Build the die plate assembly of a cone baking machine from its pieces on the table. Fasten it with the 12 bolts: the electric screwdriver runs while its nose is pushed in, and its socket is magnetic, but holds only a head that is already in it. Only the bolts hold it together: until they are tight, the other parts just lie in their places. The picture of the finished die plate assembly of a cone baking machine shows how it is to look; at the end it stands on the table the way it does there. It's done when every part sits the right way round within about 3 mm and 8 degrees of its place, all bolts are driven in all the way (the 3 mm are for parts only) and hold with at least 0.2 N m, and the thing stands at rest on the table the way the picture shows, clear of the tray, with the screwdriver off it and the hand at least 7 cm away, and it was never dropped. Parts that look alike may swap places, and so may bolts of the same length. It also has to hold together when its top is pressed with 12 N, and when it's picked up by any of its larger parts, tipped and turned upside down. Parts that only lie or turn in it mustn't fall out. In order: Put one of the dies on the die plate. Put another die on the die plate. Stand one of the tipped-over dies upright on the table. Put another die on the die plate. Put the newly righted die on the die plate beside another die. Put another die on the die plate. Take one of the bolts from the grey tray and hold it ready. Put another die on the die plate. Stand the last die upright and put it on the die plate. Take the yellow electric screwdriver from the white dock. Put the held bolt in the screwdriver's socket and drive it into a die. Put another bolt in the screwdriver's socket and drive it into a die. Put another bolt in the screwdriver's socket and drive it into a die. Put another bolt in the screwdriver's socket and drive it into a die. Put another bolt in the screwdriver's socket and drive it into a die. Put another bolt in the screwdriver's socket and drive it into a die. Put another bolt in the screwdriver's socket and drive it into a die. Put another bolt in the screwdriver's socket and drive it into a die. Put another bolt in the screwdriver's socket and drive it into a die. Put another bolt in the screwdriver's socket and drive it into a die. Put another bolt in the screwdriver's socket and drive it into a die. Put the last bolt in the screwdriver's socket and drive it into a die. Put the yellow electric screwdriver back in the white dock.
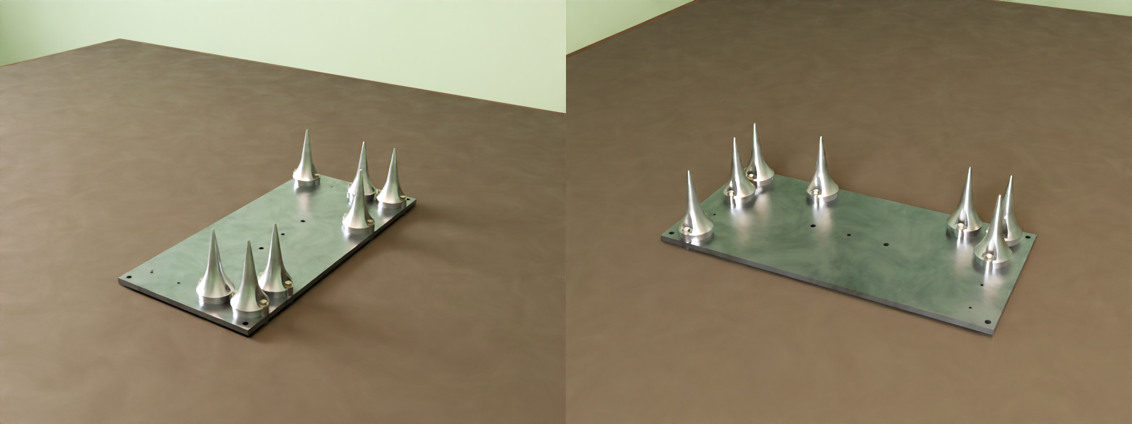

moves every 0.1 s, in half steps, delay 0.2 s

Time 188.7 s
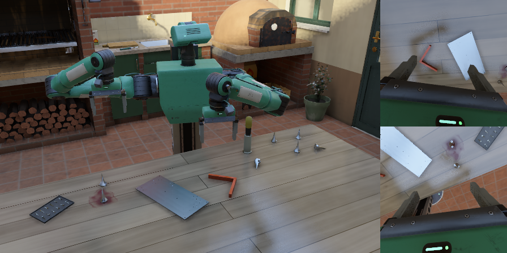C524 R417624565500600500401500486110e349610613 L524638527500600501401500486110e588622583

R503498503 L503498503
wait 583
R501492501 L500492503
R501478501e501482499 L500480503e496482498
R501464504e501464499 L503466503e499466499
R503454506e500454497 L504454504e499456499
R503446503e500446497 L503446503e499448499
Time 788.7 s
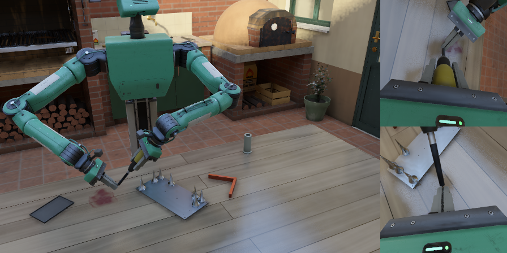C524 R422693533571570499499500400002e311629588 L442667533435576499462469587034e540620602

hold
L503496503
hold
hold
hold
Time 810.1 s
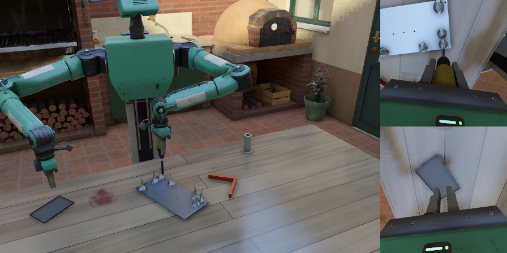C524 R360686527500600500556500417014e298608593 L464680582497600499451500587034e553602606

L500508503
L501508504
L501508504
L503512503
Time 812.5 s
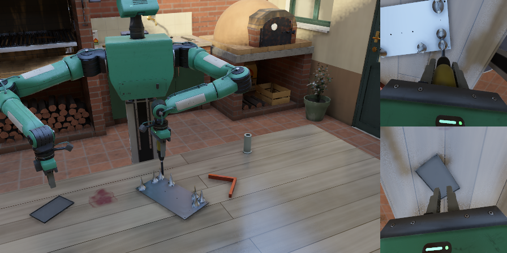C524 R360686527500600500556500417014e298608593 L464683582497600499451499587034e552604606

hold
hold
hold
hold
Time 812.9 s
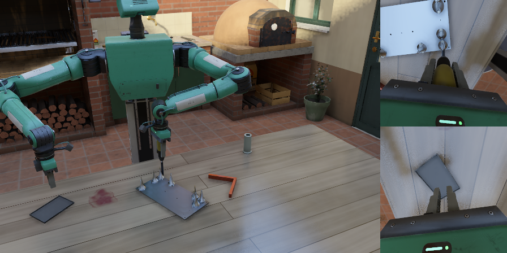C524 R360686527500600500556500417014e298608593 L464683582497600499451500587034e552604606

hold
L503508503
hold
hold
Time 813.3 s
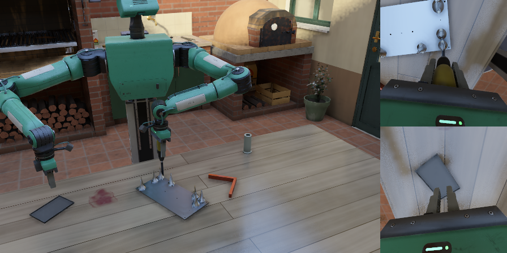C524 R360686527500600500556500417014e298608593 L464683582497600499451500587034e552604606

hold
hold
L503508503
hold
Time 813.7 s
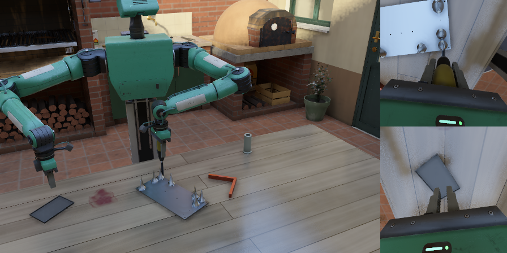C524 R360686527500600500556500417014e298608593 L464683582497600499451500587034e552604606

hold
hold
hold
hold
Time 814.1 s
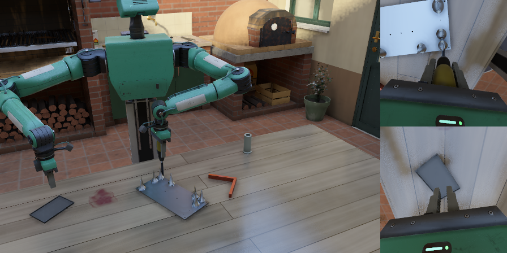C524 R360686527500600500556500417014e298608593 L464684582497600499451500587034e552604606

hold
L503508503
hold
hold
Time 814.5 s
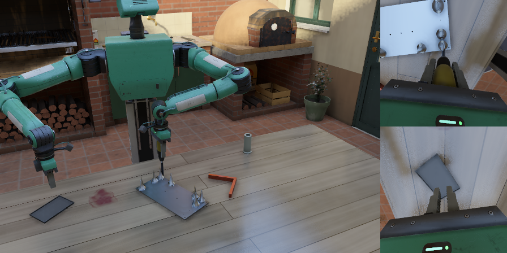C524 R360686527500600500556500417014e298608593 L464684582497600499451500587034e552604606

hold
hold
hold
hold
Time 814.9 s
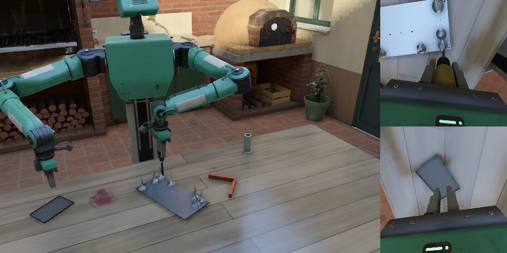C524 R360686527500600500556500417014e298608593 L464684582497600499451499587034e552604606

L501506501
hold
hold
L503508503
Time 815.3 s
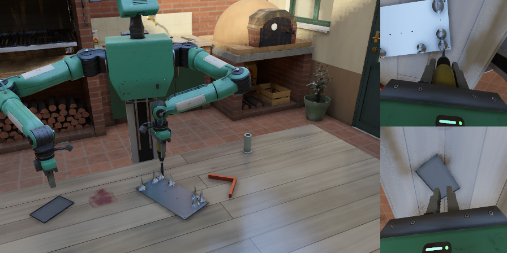C524 R360686527500600500556500417014e298608593 L464684582497600499451500587034e552604606

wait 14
L503498503
L501474501
L507448505
L521422514
L540418526
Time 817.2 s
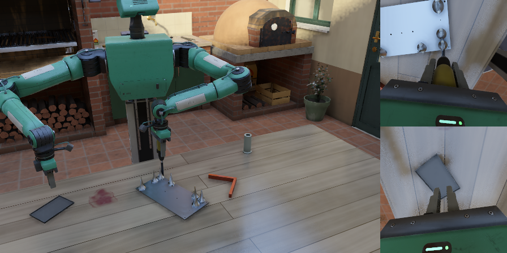C524 R360686527500600500556500417014e298609593 L464682582497600499451500587034e553603606

L564436539
L583460549e574470568
L589476552
L587484553
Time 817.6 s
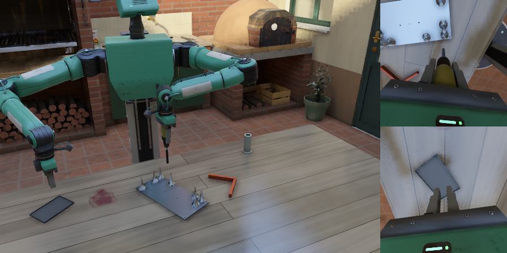C524 R360686527500600500556500417014e298608593 L472667587497600498451500587034e562595613

L590486556
L594484557
L594486557e562490617
L593488556
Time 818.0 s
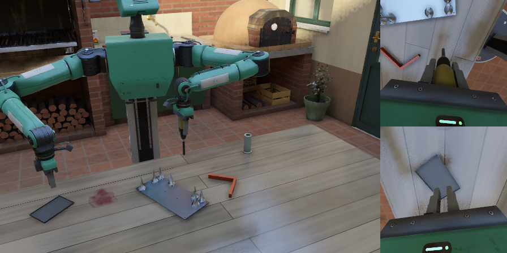C524 R360686527500600500556500417014e298608593 L492662598497600498451500587034e579592632

L591486557
L591486557
L590486556e524500635
L591486552
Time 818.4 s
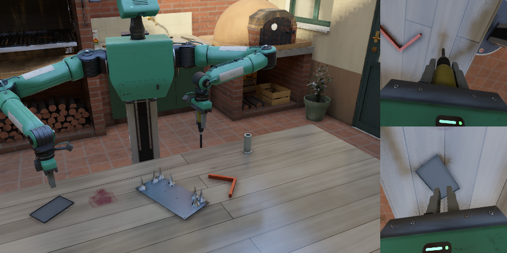C524 R361686527500600500556500417014e298609593 L512660610497600498451500587034e592591660

L591486552
L591486552
L593486553
L593486553
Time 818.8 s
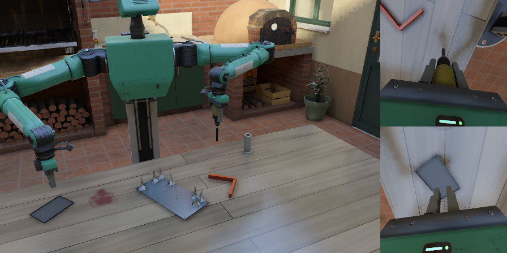C524 R361686527500600500556500417014e298608593 L532657621496600498451500587034e595592692

L593486556
L591486554e465518601
L587490553
L580500548
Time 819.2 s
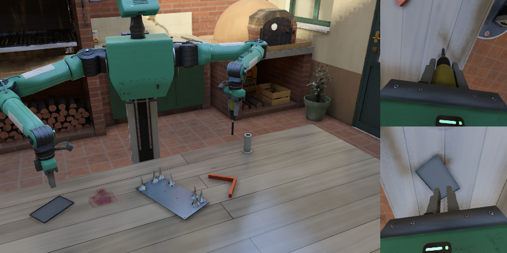C524 R361686527500600500556500417014e298608593 L553654632496600498451500587034e590595720

L566522539e474508549
L544542527
L521554514
L505558506
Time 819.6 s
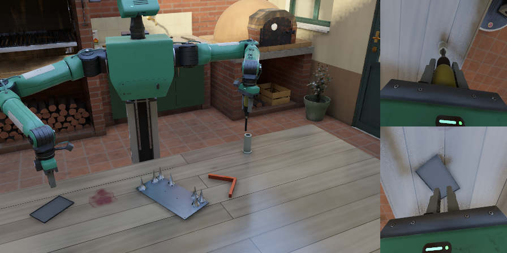C524 R361685527500600500556500417014e299609593 L570656642496600498451500587034e583598736

L498558504e505498490
L496554504
L496548504
L497536506
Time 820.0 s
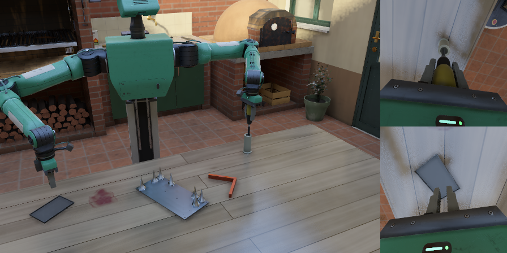C524 R361686527500600500556500417014e299608593 L573669644496600499451499587034e582597737

L498514504
L499500501
hold
hold
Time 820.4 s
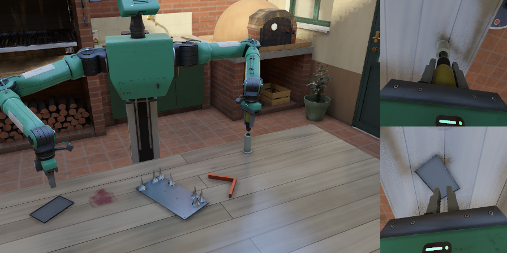C524 R361686527500600500556500417014e299608593 L573677645497600498451500587034e583596735

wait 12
L499500501
L497508500
L496518501
L499522501
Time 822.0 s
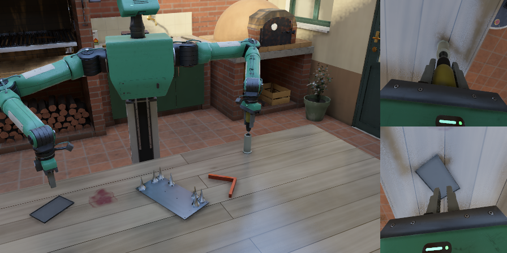C524 R361686527500600500556500417014e299608593 L573678644497600498451500587034e583596735

L500522503e505504490
L500518503
L499514501
L499510501
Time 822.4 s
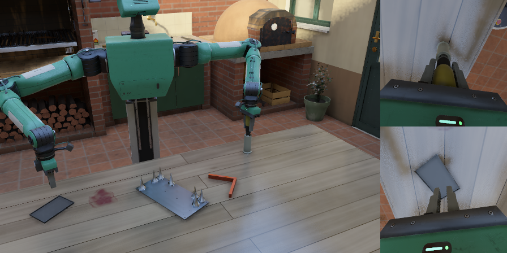C524 R361686527500600500556500417014e299608593 L572683644497600498451500587034e585596733

L499506501
hold
hold
hold
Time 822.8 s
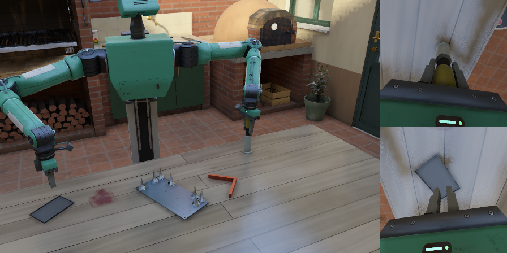C524 R361686527500600500556500417014e299609593 L572686644497600498451500587034e585596731

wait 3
L500500503500500500536
hold
L499498501
hold
hold
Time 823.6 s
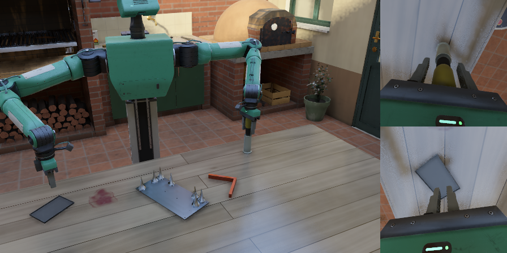C524 R361686527500600500556500417014e299609593 L572686644496600498451500587069e585596731

hold
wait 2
L500488503
L500468503
L499444501
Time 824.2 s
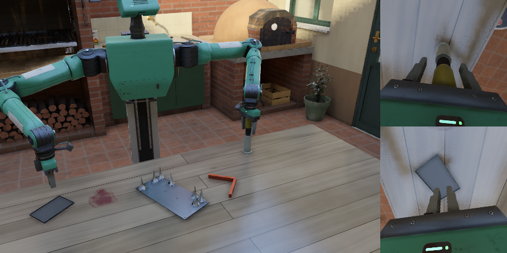C524 R361686527500600500556500417014e299609593 L572686644497600498451500587070e585596731

L497424503e488510522
Re503498497 L500412503
L503406503e491510517
Re503496497 L518416505
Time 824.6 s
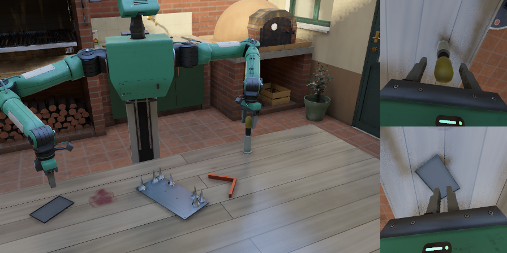C524 R361686527500600500556500417014e299609593 L572675644497600498451500587070e583597736

L539438516e488516517
L553456519
L547476519
L532484511
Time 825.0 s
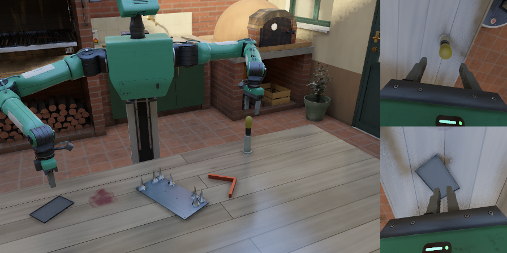C524 R361685527500600500556500417014e299608593 L577657645497600498451500587070e580598740

hold
L501498501
L499498501
hold
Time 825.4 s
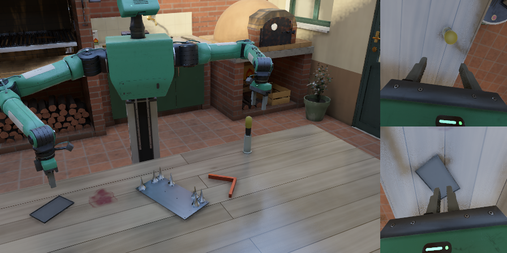C524 R361686527500600500556500417014e299608593 L584653648496600498451500587070e579599742

hold
hold
hold
hold
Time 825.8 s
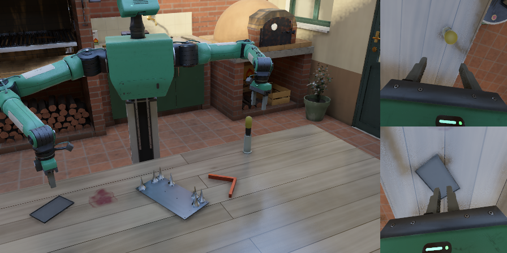C524 R361686527500600500556500417014e299608593 L584653648496600498451500587070e579599742

hold
hold
hold
hold
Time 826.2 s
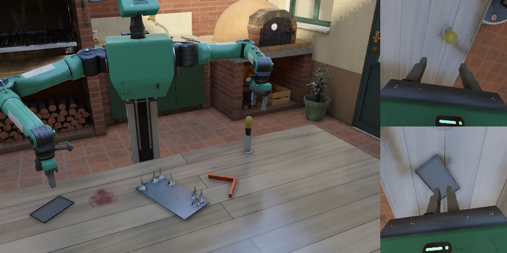C524 R361686527500600500556500417014e299608593 L584653648496600498451500587070e579599742

done
